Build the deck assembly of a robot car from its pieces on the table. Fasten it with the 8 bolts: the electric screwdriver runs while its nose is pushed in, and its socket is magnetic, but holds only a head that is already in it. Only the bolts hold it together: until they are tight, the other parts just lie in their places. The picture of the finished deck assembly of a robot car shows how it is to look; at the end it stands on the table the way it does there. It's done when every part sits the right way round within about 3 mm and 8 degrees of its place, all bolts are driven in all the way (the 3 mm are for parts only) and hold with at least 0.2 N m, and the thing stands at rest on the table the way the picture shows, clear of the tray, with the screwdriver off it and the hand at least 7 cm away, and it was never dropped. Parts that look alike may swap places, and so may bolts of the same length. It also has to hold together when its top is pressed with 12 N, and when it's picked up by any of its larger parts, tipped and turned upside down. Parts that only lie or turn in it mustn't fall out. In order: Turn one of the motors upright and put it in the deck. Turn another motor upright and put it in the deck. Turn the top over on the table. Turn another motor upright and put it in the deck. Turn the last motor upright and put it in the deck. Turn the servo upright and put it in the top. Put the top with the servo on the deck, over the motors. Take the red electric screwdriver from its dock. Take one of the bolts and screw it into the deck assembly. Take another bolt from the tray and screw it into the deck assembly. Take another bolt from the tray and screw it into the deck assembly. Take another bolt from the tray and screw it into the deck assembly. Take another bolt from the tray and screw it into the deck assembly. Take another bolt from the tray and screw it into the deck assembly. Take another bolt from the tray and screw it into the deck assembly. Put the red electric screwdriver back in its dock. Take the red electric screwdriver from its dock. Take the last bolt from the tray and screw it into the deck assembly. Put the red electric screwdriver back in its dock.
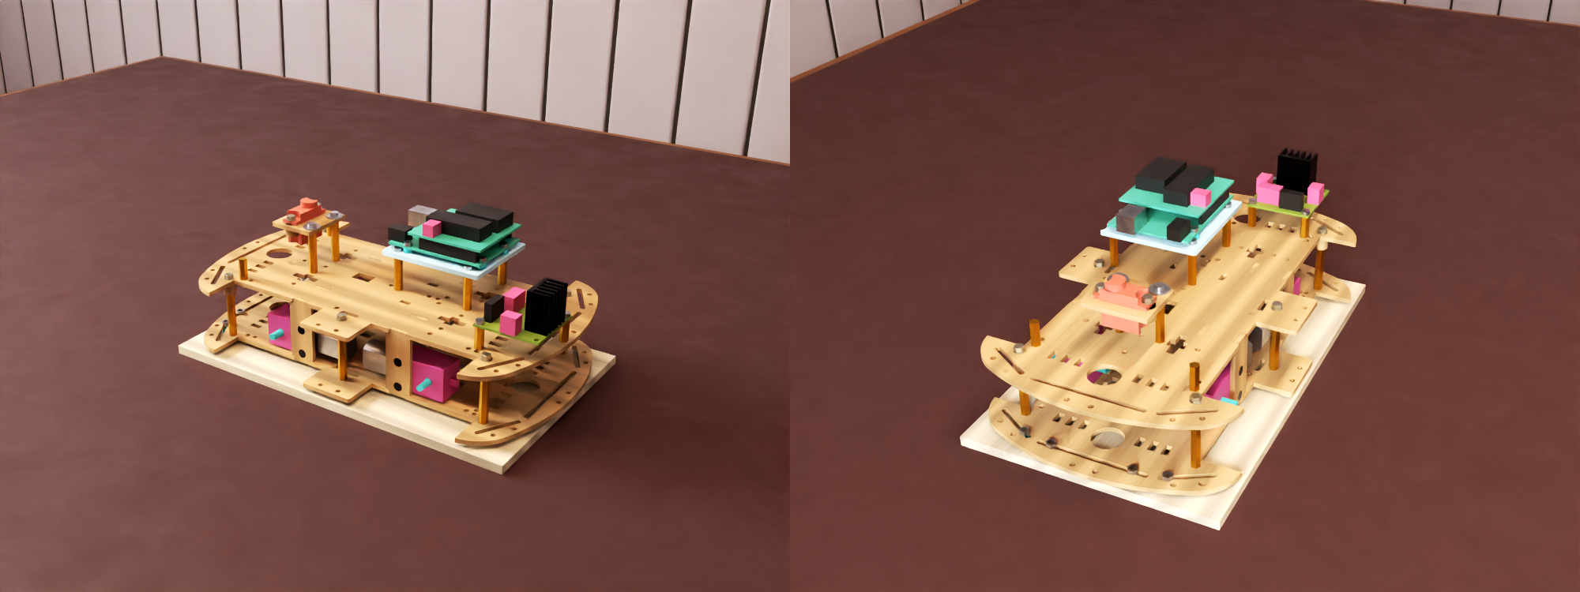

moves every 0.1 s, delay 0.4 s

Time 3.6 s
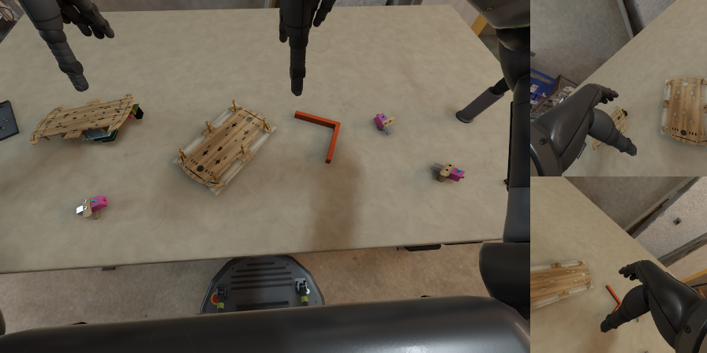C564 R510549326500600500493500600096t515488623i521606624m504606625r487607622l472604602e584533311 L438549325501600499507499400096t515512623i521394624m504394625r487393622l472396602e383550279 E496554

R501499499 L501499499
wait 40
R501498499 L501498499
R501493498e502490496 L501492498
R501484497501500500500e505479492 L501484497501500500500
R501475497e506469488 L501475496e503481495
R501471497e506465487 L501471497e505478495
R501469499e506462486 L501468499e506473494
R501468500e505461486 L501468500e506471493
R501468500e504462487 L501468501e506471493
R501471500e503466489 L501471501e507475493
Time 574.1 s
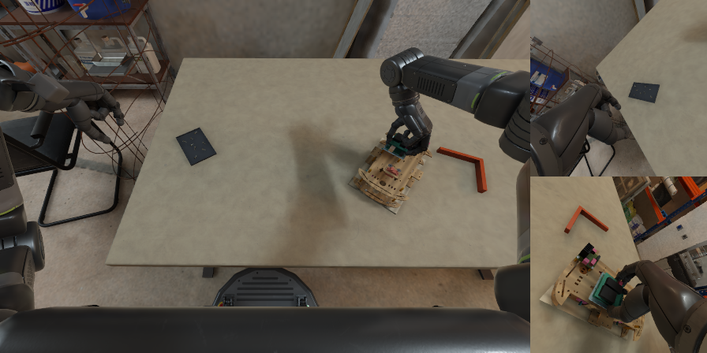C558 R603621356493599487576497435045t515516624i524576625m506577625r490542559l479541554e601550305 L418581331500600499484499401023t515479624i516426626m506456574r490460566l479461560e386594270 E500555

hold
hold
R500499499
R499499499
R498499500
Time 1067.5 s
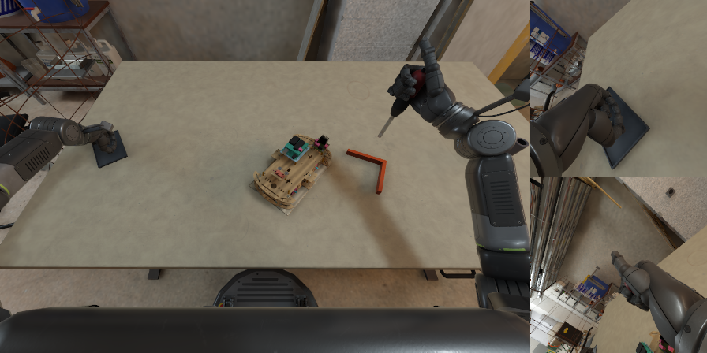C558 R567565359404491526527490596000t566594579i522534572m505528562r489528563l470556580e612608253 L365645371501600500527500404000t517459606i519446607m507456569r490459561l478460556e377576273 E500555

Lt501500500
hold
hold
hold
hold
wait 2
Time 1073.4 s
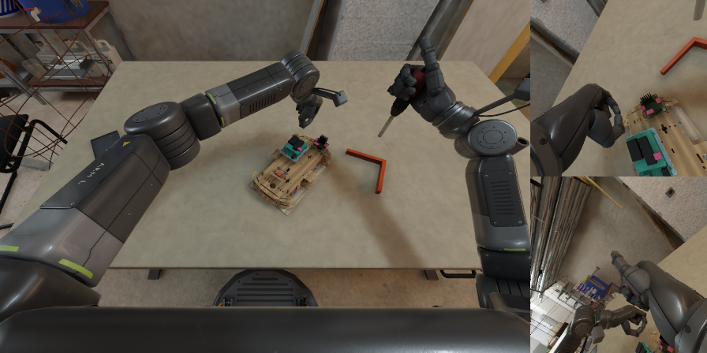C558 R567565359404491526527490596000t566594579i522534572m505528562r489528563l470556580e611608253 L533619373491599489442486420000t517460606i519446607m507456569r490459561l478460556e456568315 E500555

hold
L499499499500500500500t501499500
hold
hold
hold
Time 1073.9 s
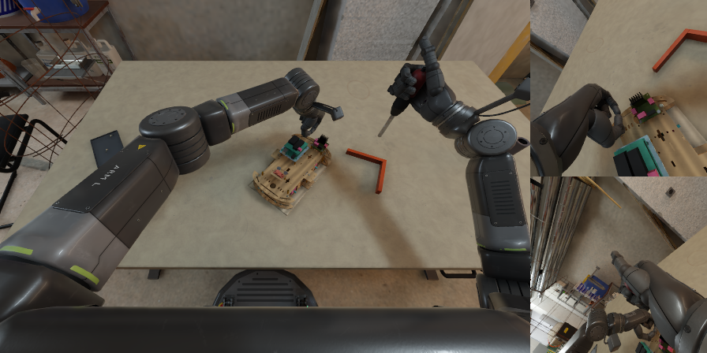C558 R567565359404491526527490596000t566594579i522534572m505528562r489528563l470556580e611608253 L535628373491599489437486424000t517460606i519447607m507456569r490459561l478460556e461569314 E500555

hold
hold
Lt500499499
hold
hold
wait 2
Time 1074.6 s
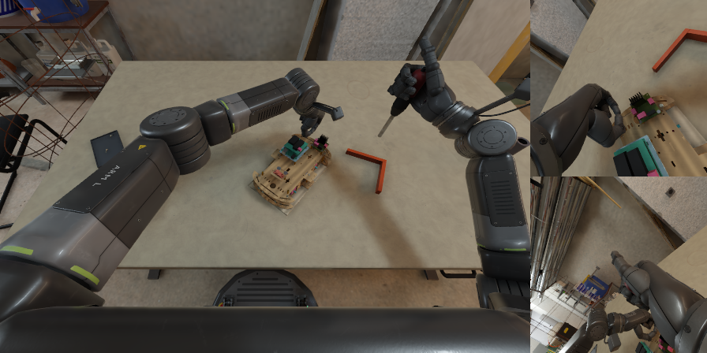C558 R567565359404491526527491596000t566594579i522534572m505528562r489528563l470556580e611608253 L535628373491599488437485424000t518460606i519446607m507456569r490459561l478460556e461569314 E500555

hold
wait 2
Lt499499500
hold
Li500501500
hold
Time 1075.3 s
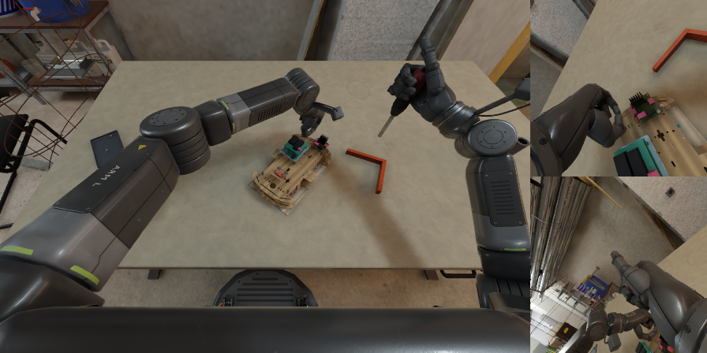C558 R567565359404491526527491596000t566594579i522534572m505528562r489528563l470556580e611608253 L535628373491599488437485424000t518460606i519446607m507456569r490459561l478460556e461569314 E500555

hold
hold
hold
hold
hold
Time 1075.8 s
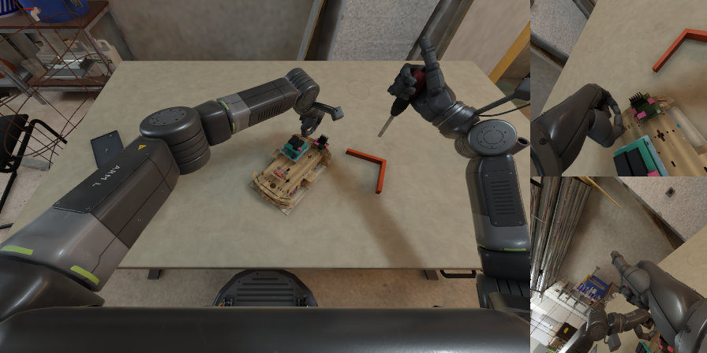C558 R567565359404491526527491596000t566594579i522534572m505528562r489528563l470556580e611608253 L535628373491599488437485424000t517459606i519446607m507456569r490459561l478460556e461569314 E500555

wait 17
L499500499
L499505499
L499510499
L500511499
L500509499
hold
hold
Lt501499500
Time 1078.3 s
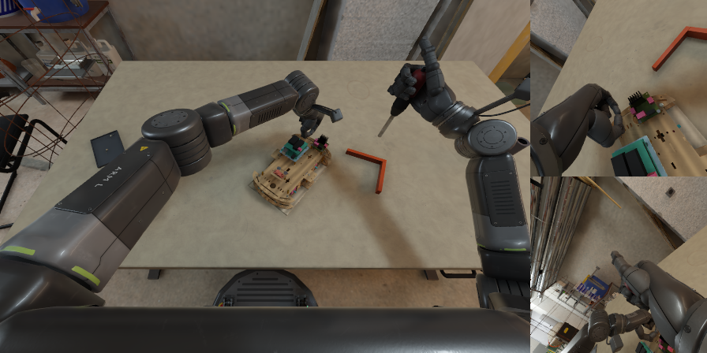C558 R567565359404491526527491596000t566594579i522534572m505528562r489528563l470556580e611608253 L535631373491599488437485424000t517459606i519446607m507456569r490459561l478460556e462570313 E500555

hold
Li500502499
hold
L499499499
L499500498t500499499
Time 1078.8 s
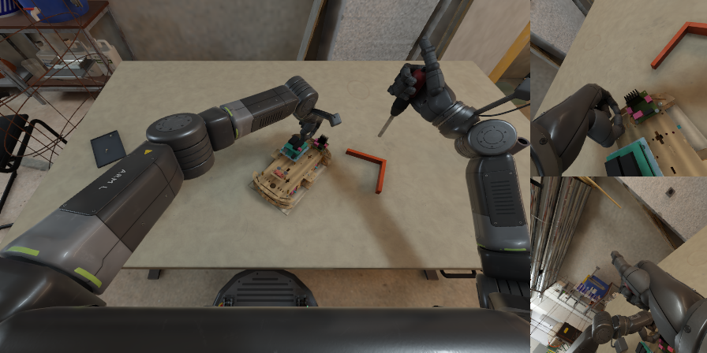C558 R567565359404491526527491596000t566594579i522534572m505528562r489528563l470556580e611608253 L535633373491599489437485424000t517459606i519446608m507456569r490459561l478460556e463571313 E500555

L499501498
hold
hold
hold
hold
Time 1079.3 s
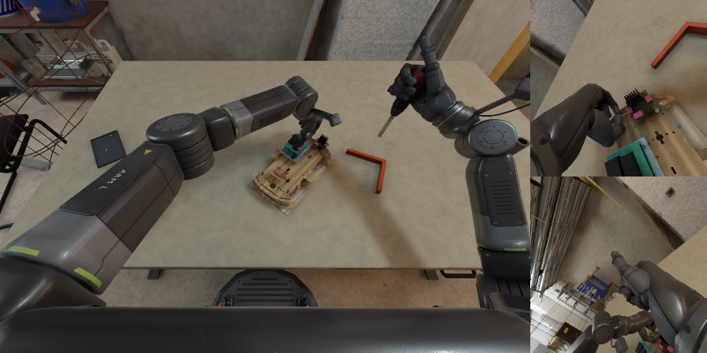C558 R567565359404491526527491596000t566594579i522534572m505528562r489528563l470556580e611608253 L535634373491599489437485424000t518459606i519447608m507456569r490459561l478460556e463571313 E500555

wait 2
Le503507497
hold
L499500498
L499500499
hold
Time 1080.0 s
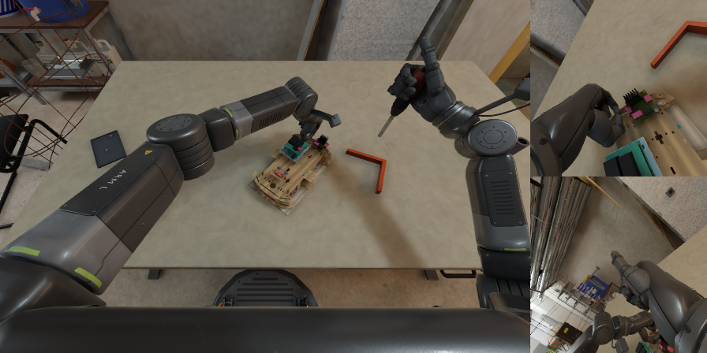C558 R567565359404491526527491596000t566594579i522534572m505528562r489528563l470556580e611608253 L535634373491599489437485424000t518460606i519447607m507456569r490459561l478460556e463572313 E500555

hold
hold
hold
hold
hold
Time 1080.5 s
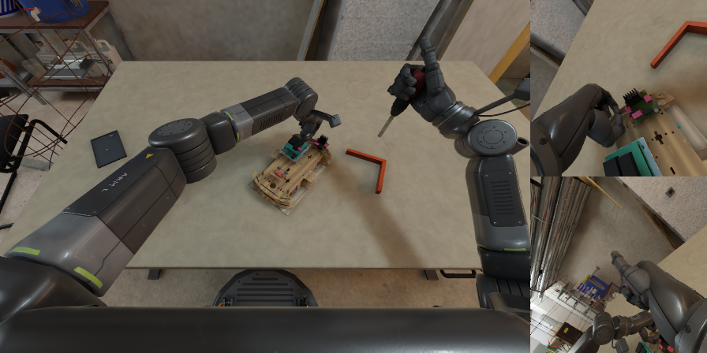C558 R567565359404491526527491596000t566594579i522534572m505528562r489528563l470556580e611608253 L536634373491599489437486424000t518460606i519447607m507456569r490459561l478460556e463574312 E500555

hold
Le503507497
Li500501500
Lt500499500
Lt500501500i500499500
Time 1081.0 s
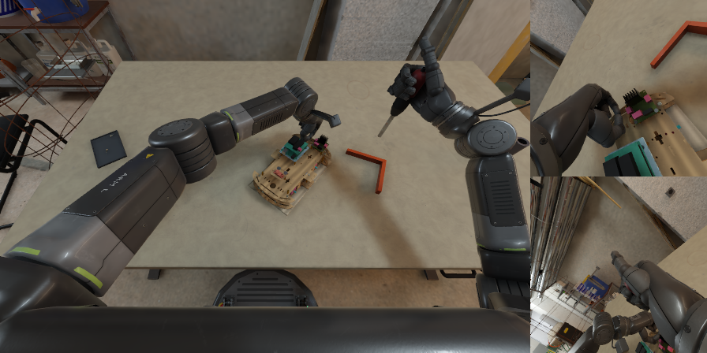C558 R567565359404491526527491596000t566594579i522534572m505528562r489528563l470556580e611608253 L536634373491599489437486424000t518460606i519447607m507456569r490459561l478460556e463574312 E500555

Lt500502500i500498500
Lt500502500i500497500
hold
L499499499
Li499498501
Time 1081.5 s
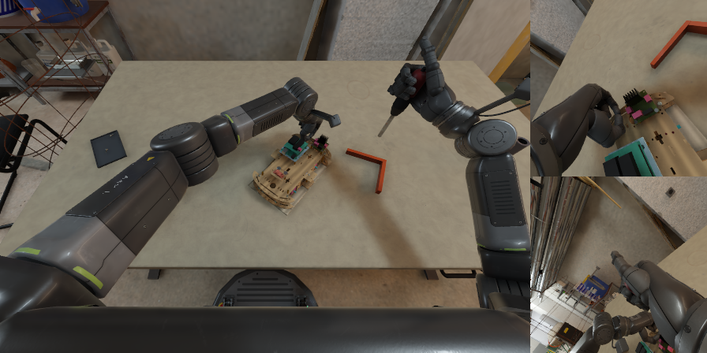C558 R567565359404491526527491596000t566594579i522534572m505528562r489528563l470556580e611608253 L535634373491599489437486424000t518461606i519447607m507456569r490459561l478460556e464575311 E500555

hold
Li499498502
hold
L501499499e504494501
L503499500
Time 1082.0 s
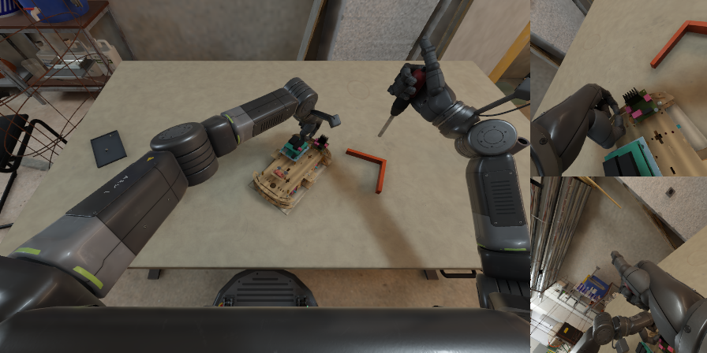C558 R567565359404491526527490596000t566594579i522534572m505528562r489528563l470556580e611608253 L535634373491599489437486424000t517462606i519445606m507456569r490459561l478460556e464575311 E500555

R499498499 L503499500
L502499500i499498501e507494500
hold
hold
L498499498
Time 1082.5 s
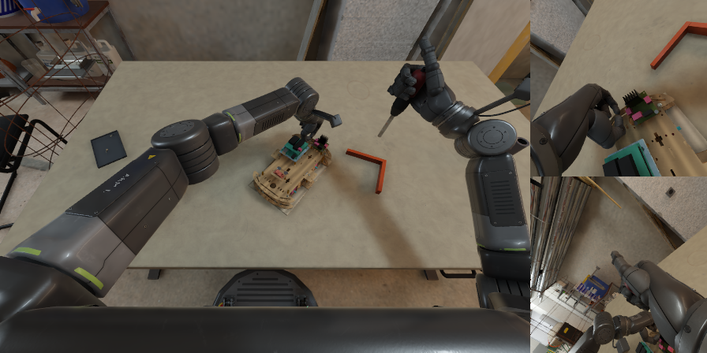C558 R567565359404491526527491596000t566594579i522534572m505528562r489528563l470556580e611608253 L536634374491599489437486424000t517462606i519445607m507456569r490459561l478460556e464574312 E500555

L497499497
L496499496
L495499495e493498503
L495500495i500501500
L495500495
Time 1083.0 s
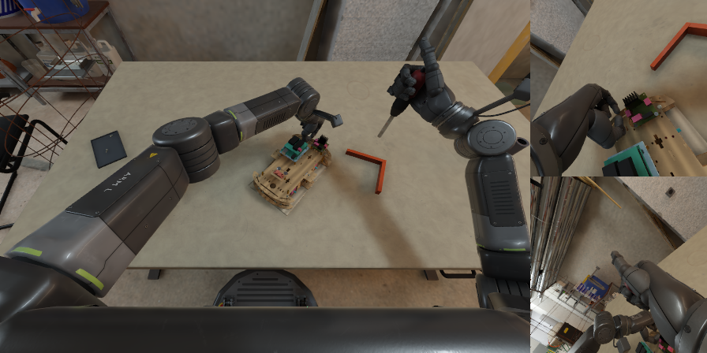C558 R567565359404491526527491596000t566594579i522534572m505528562r489528563l470556580e611608253 L537634374491599489437486424000t517462606i518443608m507456569r490459561l478460556e465573312 E500555

Li500502500
Lt500502500i500499500
L500498499
L500494500t500502500i499498500
L501487501t500502500i499496501m500500502r500500502l500500502
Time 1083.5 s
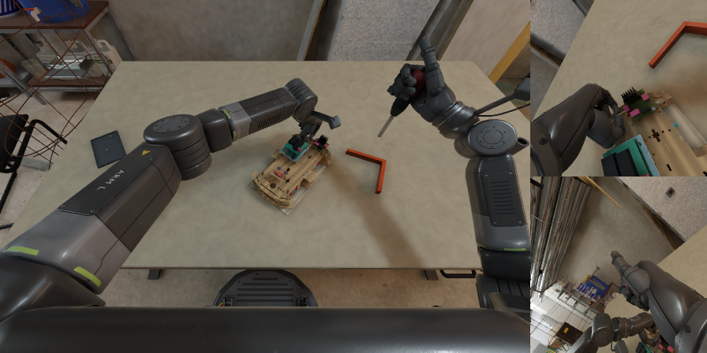C558 R567565359404491526527491596000t566594579i522534572m505528562r489528563l470556580e611608253 L535634372491599489437486424000t517462606i519444607m507456569r490459561l478460556e461572313 E500555

L501482501t500502500m500501503
L500486500t500502500m500501503r500500502
L499493499m499500502r500500502l500500502
Lm499500502
Lm500499502r500501502l501501501
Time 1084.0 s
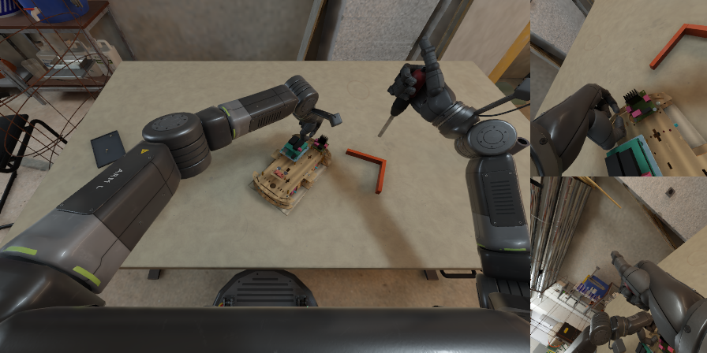C558 R567565359404491526527491596000t566594579i522534572m505528562r489528563l470556580e611608253 L535631372491599488437485424001t517465606i518441608m507457570r490459562l478460557e461571313 E500555

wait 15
R497498499 L499497499
R488498503500498499500 L496487499
R475497507500496499500 L491475499
R462497511500494499500 L480466500e477481508
R454497514500493499500 L471464501501500500500
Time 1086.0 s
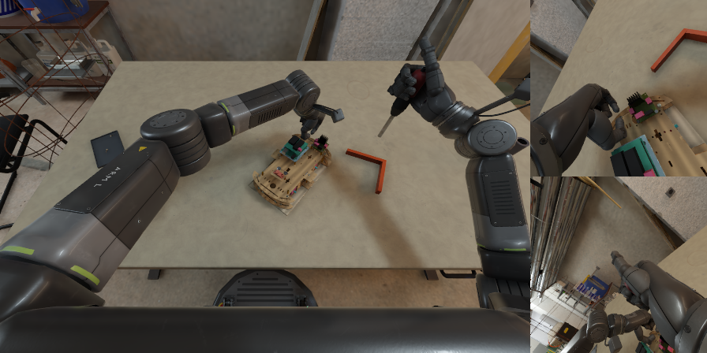C558 R567565359404491526527491596000t566594579i522534572m505528562r489528563l470556580e611608253 L536629372491599488437485424004t517467606i518439608m507456574r490460566l479461559e461570314 E500555

R451497514500492499500 L460471501502500499500
R450499514500492500500 L453481501503500497500e448495503
R449499513500492500500 L449494501503500497500
R449500513500492499500 L450504499503500497500
R454508513500491499500 L458518499504500496500
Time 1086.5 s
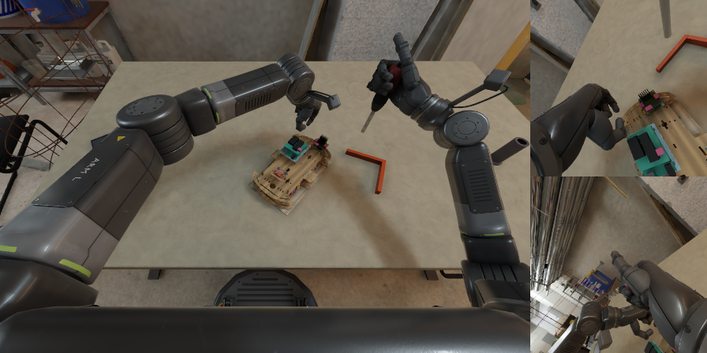C558 R553565363402491518519490598000t566594579i522534572m505528562r489528563l470556580e607608261 L529618373491599490437486424004t517467606i518439608m507456574r490460566l479461559e452564316 E500555

R462520512500490499500 L468530499504500496500
R477533509500491499500 L482534498503500497500e483518491
R491539505500492499500 L493528499502500498500
R500536501500495500500 L500516499
R501525499
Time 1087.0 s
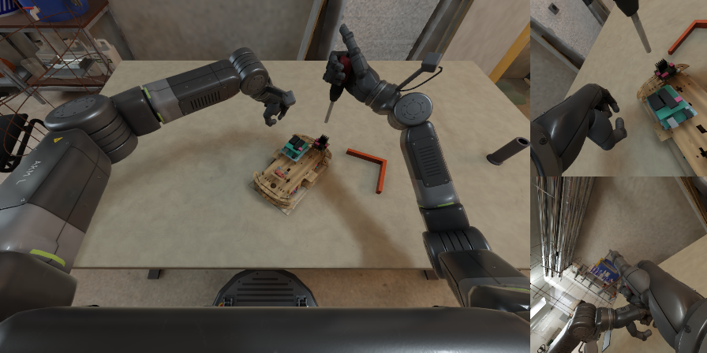C558 R528566370400491503504490599000t566594579i522534572m505528562r489528563l470556580e595609277 L506616373497600496436495423004t517467606i518439608m507456574r490460566l479461559e426565314 E500555

R500512499
R499503499
hold
L499499499
hold
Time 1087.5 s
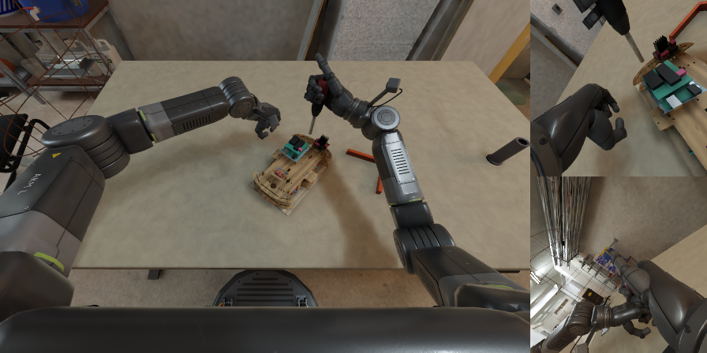C558 R522583372401490491492490599000t566594579i522534572m505528562r489528563l470556580e584614278 L502628373500600499436499423004t517467606i518439608m507456574r490460566l479461559e422572311 E500555

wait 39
R499496499
R499492499
R499489498501499499500
R499488498
R499491499500500499500
hold
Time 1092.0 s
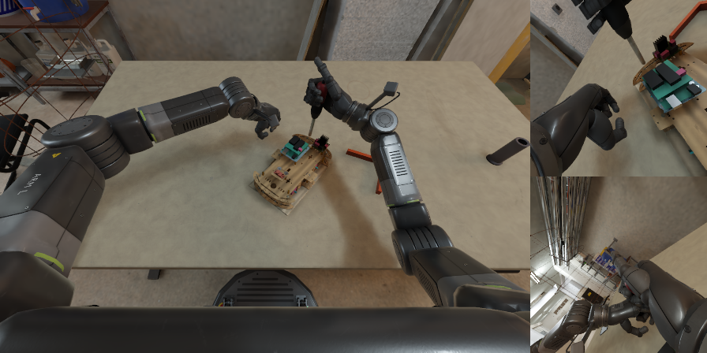C558 R522584373401491491492490599000t566594579i522534572m505528562r489528563l470556580e584614278 L502628373500600499436499423004t517467606i518439608m507456574r490460566l479461559e422572311 E500555

hold
hold
hold
hold
hold
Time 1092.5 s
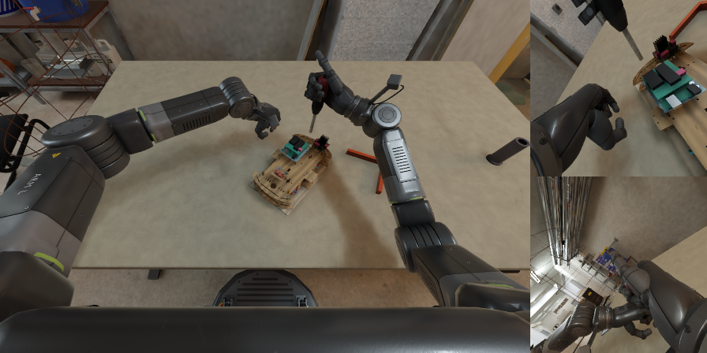C558 R522580373401491491492490599000t566594579i522534572m505528562r489528563l470556580e585613279 L502628373500600499436499423004t517467606i518439608m507456574r490460566l479461559e422572311 E500555

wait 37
R499502499
R498509499
R497515500
R497515500501499500500
R498511500
hold
R499500499
hold
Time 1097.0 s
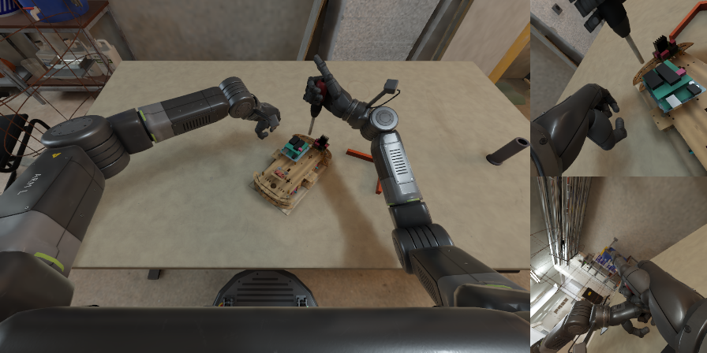C558 R522584373401491491492490599000t566594579i522534572m505528562r489528563l470556580e584614278 L502628373500600499436499423004t517467606i518439608m507456574r490460566l479461559e422572311 E500555

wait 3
R500500498
R499502498
R499505498
R499507499
R499507499
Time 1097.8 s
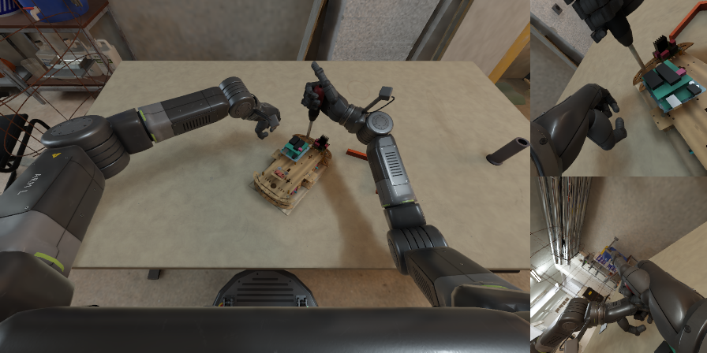C558 R521587373401491490491490599000t566594579i522534572m505528562r489528563l470556580e582615278 L502628373500600499436499423004t517467606i518439608m507456574r490460566l479461559e422572311 E500555

hold
hold
hold
hold
hold
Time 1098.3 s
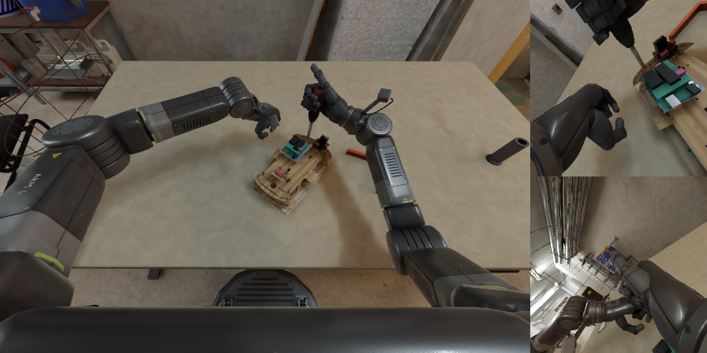C558 R521589373401492490491489599000t566594579i522534572m505528562r489528563l470556580e582615278 L502628374500600499436499423004t517467606i518439608m507456574r490460566l479461559e422572312 E500555

hold
hold
hold
hold
hold
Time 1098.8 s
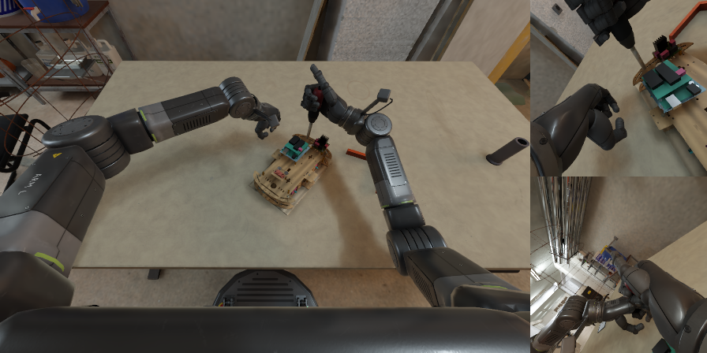C558 R521589373401492490491489599000t566594579i522534572m505528562r489528563l470556580e582615278 L502628374500600499436499423004t517467606i518439608m507456574r490460566l479461559e422572311 E500555

hold
hold
Re484507498
hold
R499499499
